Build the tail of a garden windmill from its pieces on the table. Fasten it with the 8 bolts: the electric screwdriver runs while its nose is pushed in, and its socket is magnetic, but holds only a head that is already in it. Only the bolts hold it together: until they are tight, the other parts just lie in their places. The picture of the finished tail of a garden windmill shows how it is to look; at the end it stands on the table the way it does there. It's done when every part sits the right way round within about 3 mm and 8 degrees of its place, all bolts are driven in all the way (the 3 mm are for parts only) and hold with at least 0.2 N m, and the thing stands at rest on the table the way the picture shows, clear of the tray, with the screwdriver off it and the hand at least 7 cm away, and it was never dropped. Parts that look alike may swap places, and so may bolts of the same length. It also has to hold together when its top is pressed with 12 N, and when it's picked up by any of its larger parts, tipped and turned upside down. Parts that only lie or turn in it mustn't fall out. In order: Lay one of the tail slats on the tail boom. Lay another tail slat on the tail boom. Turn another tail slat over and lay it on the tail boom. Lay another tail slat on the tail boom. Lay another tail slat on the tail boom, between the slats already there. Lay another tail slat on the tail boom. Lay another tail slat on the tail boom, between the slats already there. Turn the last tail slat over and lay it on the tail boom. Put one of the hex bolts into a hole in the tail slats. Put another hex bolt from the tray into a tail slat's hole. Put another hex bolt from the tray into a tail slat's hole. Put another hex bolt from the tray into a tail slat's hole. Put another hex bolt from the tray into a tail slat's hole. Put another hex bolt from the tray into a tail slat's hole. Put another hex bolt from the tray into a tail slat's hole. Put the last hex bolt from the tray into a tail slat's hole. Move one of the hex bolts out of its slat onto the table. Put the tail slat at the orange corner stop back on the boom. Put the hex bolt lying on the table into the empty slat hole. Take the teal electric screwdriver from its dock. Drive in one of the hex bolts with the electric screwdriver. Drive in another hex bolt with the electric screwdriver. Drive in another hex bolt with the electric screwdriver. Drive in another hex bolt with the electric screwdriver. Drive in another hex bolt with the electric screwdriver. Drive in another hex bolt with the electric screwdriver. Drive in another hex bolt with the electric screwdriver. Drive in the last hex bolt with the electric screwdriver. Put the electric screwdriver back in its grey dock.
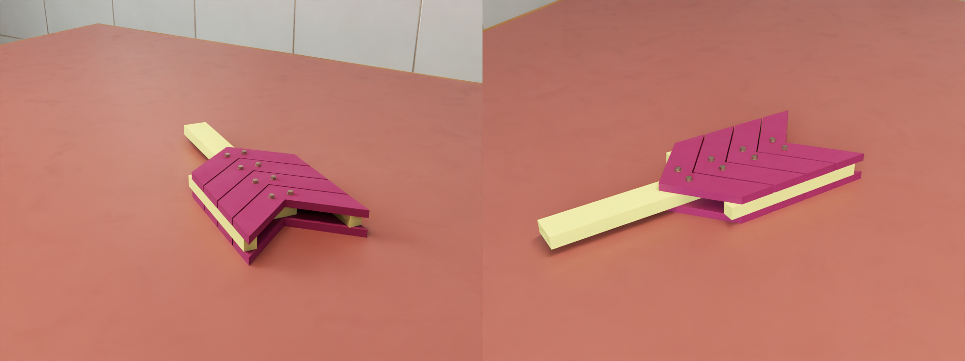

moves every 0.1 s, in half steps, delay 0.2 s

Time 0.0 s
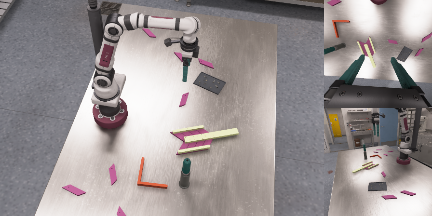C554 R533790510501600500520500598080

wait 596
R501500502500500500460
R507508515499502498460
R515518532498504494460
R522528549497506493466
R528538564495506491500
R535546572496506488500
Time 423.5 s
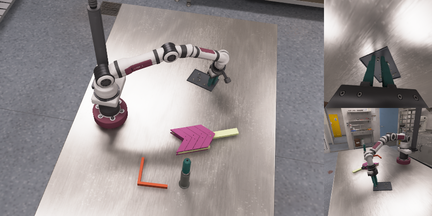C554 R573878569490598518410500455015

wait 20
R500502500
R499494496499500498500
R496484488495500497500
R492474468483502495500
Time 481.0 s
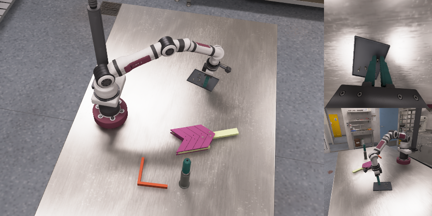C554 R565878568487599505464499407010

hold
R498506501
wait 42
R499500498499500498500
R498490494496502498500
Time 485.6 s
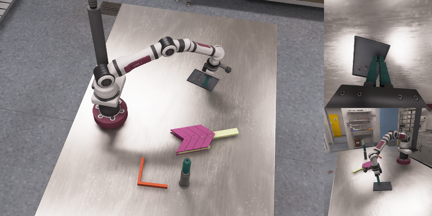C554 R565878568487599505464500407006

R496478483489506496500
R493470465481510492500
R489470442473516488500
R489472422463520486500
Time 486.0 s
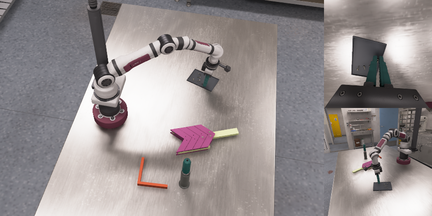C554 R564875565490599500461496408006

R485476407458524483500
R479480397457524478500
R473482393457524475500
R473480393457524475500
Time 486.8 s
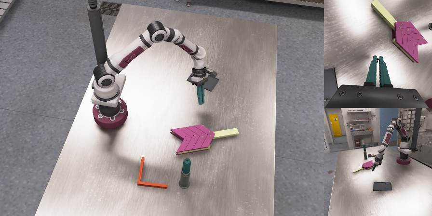C554 R555866522513583446426471439006

R478490399463518466500
R480492401463518463500
R478496402463516463500
R479500407463512463500
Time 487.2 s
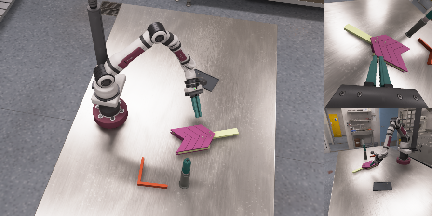C554 R551864503521565427414477455006

R482502420466510463500
R488502438471508467500
R492504455480506475500
R493508475488502484500
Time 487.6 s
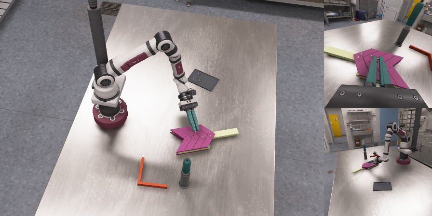C554 R546865483528535411406493468006

R496508488
R499506496
R499504498
hold
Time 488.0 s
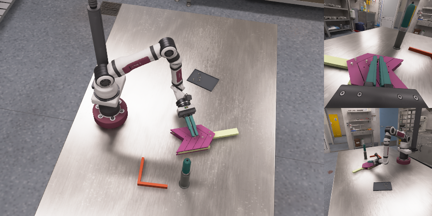C554 R546866480529528409405498469006

hold
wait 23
R500502500
R500504500
R500504500
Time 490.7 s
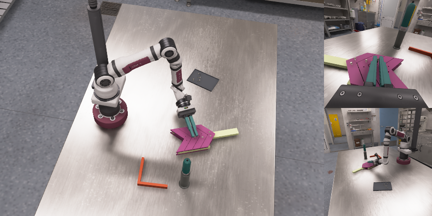C554 R545867480529528409405498469006

R502504499
R502504499
R500504500
R500504500
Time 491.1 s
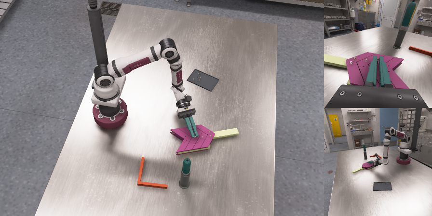C554 R546868480529528409405498469006

hold
R498502501
hold
R500500500
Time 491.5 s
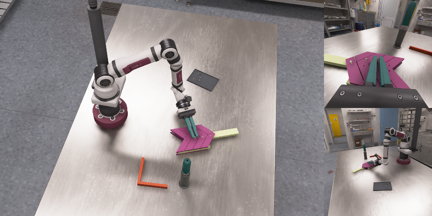C554 R545868480529528409405498469006

hold
R500502500
hold
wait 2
R499502498
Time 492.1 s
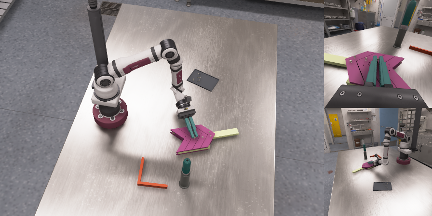C554 R545869480529528409405498469006

hold
R498502501
hold
hold
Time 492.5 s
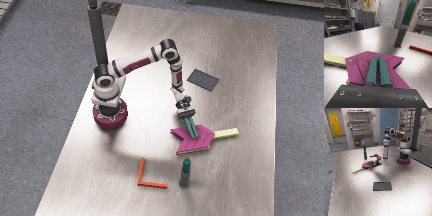C554 R545869480530528409405498469006

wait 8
R500502500
hold
R501502502
R501502502500500500514
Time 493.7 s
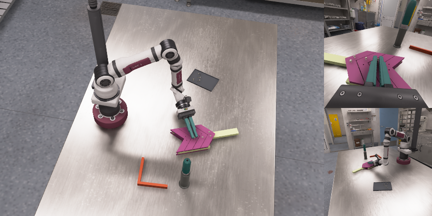C554 R545869480530528409405498469006

R500502500499500498504
hold
R500500500500500500500
hold
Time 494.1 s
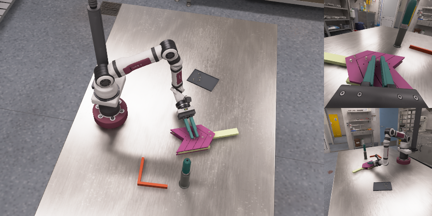C554 R545870480530528409405498469020

hold
hold
hold
hold
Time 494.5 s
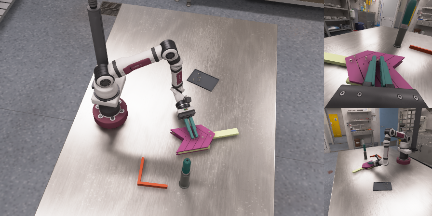C554 R545870480530528409405498469010

hold
hold
hold
hold
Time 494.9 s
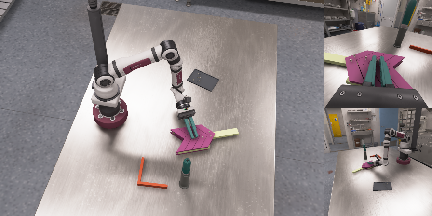C554 R545870480530528409405498469010

hold
hold
hold
hold
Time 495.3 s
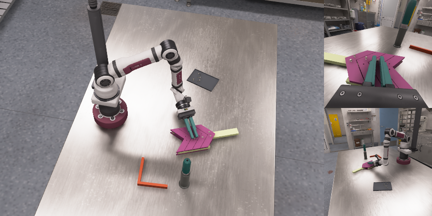C554 R545870480530528409405498469010

hold
hold
hold
hold
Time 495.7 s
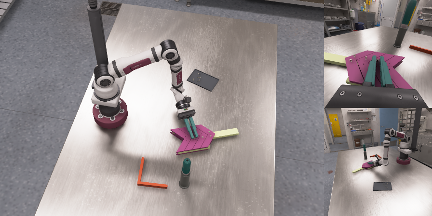C554 R545870480530528409405498469010

hold
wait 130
R500498500
R498494501
R498488504502500499505
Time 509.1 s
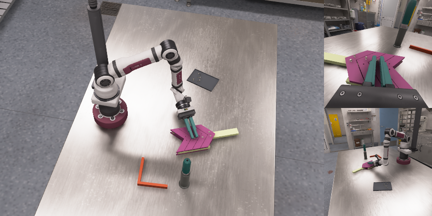C554 R545870480530528409405498469010

R499480511505502493500
R499476521511506488500
R501472533521510478500
R504470543528514468500
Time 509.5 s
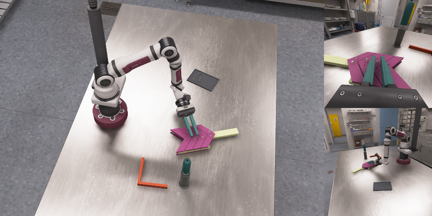C554 R545867482530530409405502470015

R508472552532518464500
R511474558534520463500
R512478567534522463500
R513482574534524463500
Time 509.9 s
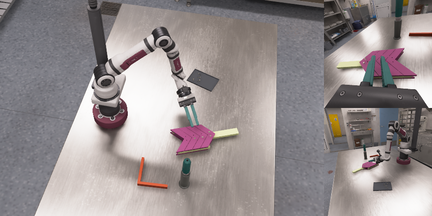C554 R546860492528542414406530484015

R514486576535524464500
R514488576537526466500
R513490577537528466500
R510494579537530466500
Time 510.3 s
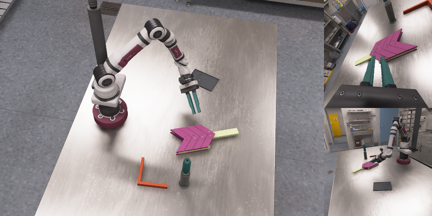C554 R549856508528555421418556510015

R508498581536532468500
R507502582535534470500
R509504582536536471500
R513506584536536474500
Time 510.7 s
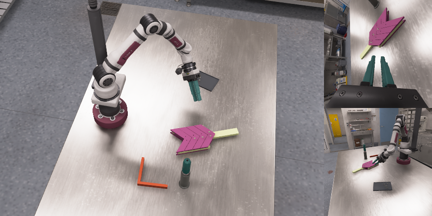C554 R551855525526568432439567543015

R513508584536536474500
R509510582534538475500
R509514582534540478500
R511518581534540478500
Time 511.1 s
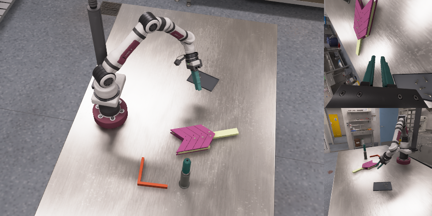C554 R554856543524579444469561573015

R511522578535542480500
R513524577535544483500
R512526575533544484500
R510528574534544485500
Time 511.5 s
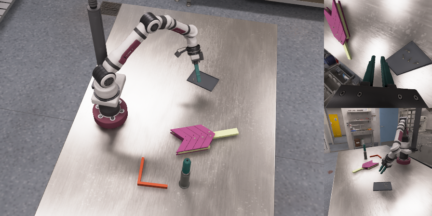C554 R556860560521588457503544590015

R508532571533544487500
R507534566532546489500
R509534562531546491500
R510534554529542492500
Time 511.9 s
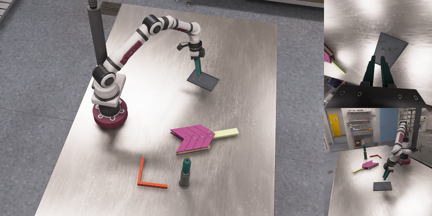C554 R558866577518595473542518589015

R507530543525536496500
R504524530519526498500
R501514514512514498500
hold
